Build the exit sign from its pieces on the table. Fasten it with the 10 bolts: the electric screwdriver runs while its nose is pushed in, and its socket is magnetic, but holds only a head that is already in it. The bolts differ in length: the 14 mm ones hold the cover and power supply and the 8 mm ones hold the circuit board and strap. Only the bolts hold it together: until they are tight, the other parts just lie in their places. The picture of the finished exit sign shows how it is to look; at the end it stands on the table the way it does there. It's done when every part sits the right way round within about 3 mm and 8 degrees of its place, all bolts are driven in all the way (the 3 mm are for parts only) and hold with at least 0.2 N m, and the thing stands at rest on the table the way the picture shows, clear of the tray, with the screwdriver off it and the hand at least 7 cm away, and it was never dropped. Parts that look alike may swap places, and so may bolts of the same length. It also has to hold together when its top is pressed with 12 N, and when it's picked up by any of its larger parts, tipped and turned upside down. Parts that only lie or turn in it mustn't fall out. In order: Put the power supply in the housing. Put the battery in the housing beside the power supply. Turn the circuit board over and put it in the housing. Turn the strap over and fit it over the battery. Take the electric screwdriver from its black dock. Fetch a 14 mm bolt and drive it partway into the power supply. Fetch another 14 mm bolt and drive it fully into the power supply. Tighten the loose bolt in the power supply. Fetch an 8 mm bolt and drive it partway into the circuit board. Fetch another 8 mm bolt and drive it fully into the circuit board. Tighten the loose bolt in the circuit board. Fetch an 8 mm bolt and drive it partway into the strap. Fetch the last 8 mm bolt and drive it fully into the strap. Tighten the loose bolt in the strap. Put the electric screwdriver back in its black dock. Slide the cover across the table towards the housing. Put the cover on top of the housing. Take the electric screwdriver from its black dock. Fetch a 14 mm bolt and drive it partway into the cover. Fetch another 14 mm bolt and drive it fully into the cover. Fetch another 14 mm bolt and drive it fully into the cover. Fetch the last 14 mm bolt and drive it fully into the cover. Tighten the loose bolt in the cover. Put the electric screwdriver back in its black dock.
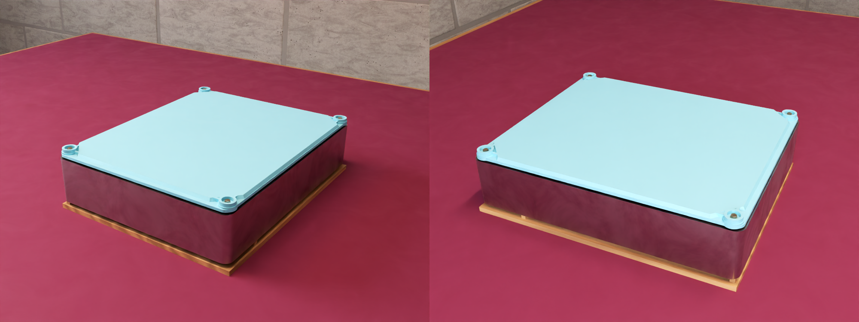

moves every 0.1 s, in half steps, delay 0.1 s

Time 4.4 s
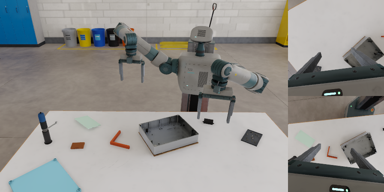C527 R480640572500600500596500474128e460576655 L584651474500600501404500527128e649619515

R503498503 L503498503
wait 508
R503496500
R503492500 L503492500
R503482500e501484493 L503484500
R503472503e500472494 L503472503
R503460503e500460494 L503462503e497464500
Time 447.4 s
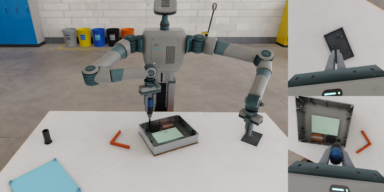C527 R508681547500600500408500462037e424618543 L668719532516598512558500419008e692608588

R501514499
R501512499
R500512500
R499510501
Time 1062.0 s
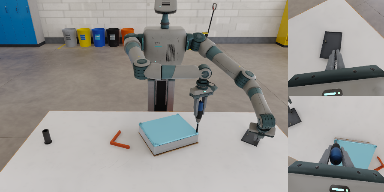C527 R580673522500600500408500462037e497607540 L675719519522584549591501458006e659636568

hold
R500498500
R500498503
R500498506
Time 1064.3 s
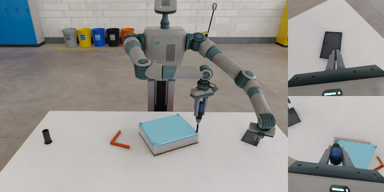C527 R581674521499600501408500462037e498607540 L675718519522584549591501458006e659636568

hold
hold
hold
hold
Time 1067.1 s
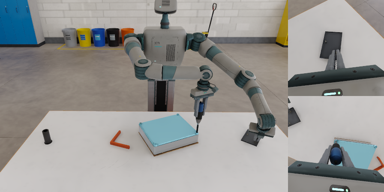C527 R581675521499600501408500462037e498608540 L675719519522584549591501458006e659636568

R499496504
R499494504
hold
R497496503
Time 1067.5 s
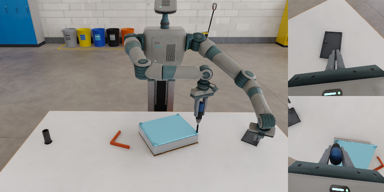C527 R581674521499600501408500462037e498607540 L675719519522584550591501458006e659636568

hold
hold
hold
hold
hold
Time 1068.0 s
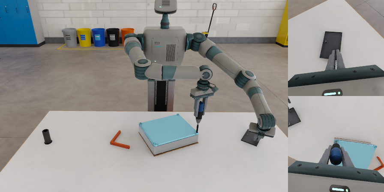C527 R581674521500600501408500462037e498608540 L675719519522584550591501458006e659636568

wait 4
R499500504
R499504504
R499506504
hold
hold
R497504503
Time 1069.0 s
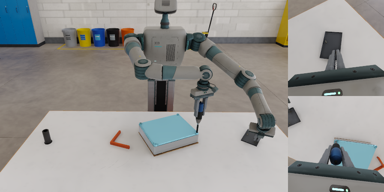C527 R581675521499600500408500462037e498608540 L675718519522584549591501458006e659636568

R497506503
hold
hold
hold
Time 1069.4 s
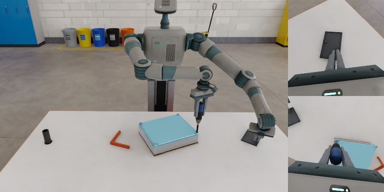C527 R581675521499600501408500462037e498608540 L675719519522584549591501458006e659636568

hold
R497506503
hold
hold
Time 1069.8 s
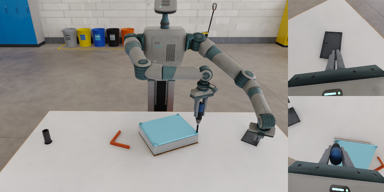C527 R581675521499600501408500462037e498608540 L675719519522584549591501458006e659636568

hold
hold
hold
hold
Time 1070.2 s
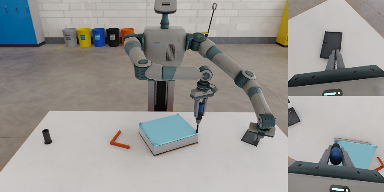C527 R581675521500600501408500462037e498608540 L675719519522584549591501458006e659636568

R499504504
hold
R499506504
hold
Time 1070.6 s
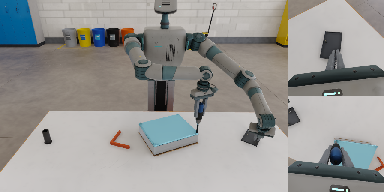C527 R581675521499600501408500462037e498608540 L675719519522584549591501458006e659636568

hold
R497504503
hold
hold
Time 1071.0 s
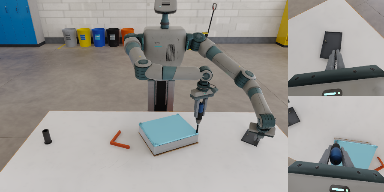C527 R581676521499600501408500462037e498608540 L675719519522584549591501458006e659636568

R499506504
hold
hold
hold
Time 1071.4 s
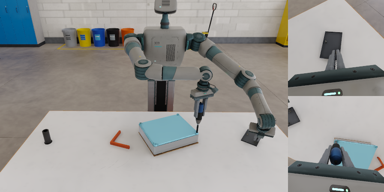C527 R581676521499600501408499462037e498608540 L675718519522584549591501458006e659636568

R497504503
hold
hold
hold
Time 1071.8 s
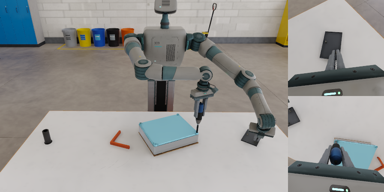C527 R581676521499600501408500462037e498608540 L675719519522584549591501458006e659636568

hold
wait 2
Re503480497
hold
hold
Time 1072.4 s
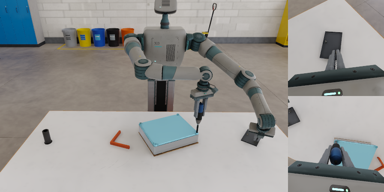C527 R581676521499600501408500462037e498607540 L675719519522584549591501458006e659636568

hold
hold
hold
hold
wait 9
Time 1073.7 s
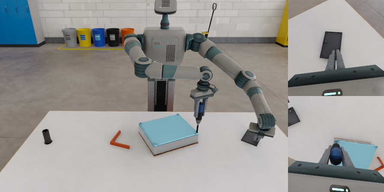C527 R581676521499600501408500462037e498605540 L675718519522584549591501458006e660636568

hold
hold
hold
hold
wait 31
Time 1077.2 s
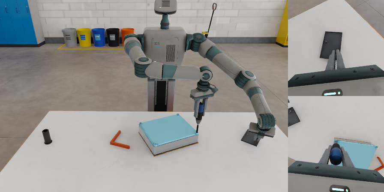C527 R581676521499600501408500462037e498605540 L675718519522584549591501458006e660636568

hold
R499500504
R497496506 L499500504
R499492504 L500502506
R499492504 L500506508
R499492504 L501506510
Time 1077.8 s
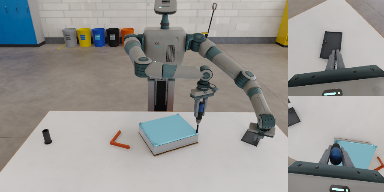C527 R581675521499600501408500462037e498604540 L675719520522584550591501458006e660636568

R499488504 L500508511
R499486504 L500508511
R499482504 L500508511
R497480503 L500506511
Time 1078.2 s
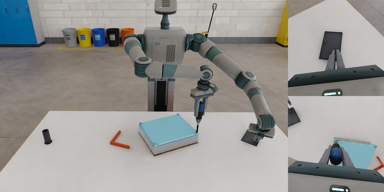C527 R581674521499600501408500462037e498604540 L676721521522584550591501458006e660637569

R496480501 L500506508
R496476501
R496474504
R496472507
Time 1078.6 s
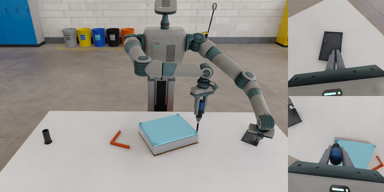C527 R581671521500600501408500462037e498603540 L676722522522584550591501458006e661638570

R496474507
R496478507
R496482507
hold
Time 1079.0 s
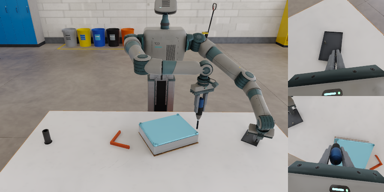C527 R580668522500600501408500462037e497600539 L676722522522584550591501458006e661638570

R497492503
hold
hold
hold
hold
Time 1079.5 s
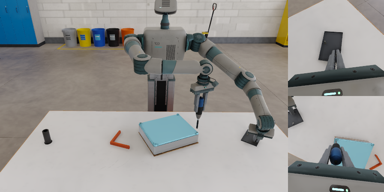C527 R580667522500600501408500462037e497600539 L676722522522584550591501458006e661638570

hold
L497498506
hold
L499500507
L499500504
L499500504
L499500504
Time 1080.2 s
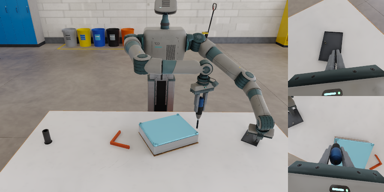C527 R580667522500600501408500462037e497600539 L676723522522584550591501458006e661638571

L499500504
L500502503
L501500504
L497496503
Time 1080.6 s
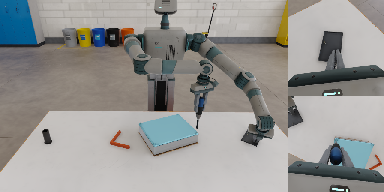C527 R580667522500600501408500462037e497600539 L676723522522584550591501458005e661639571

hold
hold
hold
hold
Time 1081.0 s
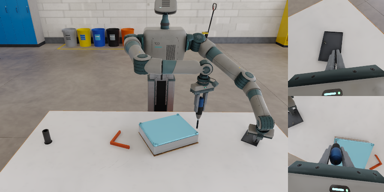C527 R580667522500600501408500462037e497600539 L676723522522584550591501458006e661639571

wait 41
L500496503500500500497
hold
hold
L497498503
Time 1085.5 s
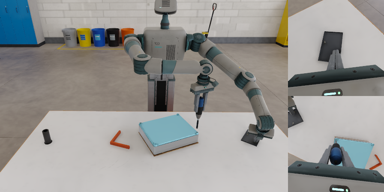C527 R580667522500600501408500462037e497600539 L676723522522584550591501458001e661639571

hold
hold
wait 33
R497494503 L497492503
R497486503 L492472500499502504500
